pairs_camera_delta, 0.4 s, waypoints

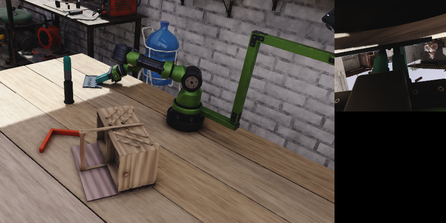R -365 -168 1620, -93 35 15, 5 49 -87, 12. Camera 708, 12 -87 -49

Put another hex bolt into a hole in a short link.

position x=+0 y=+1 z=+1 grip=-12
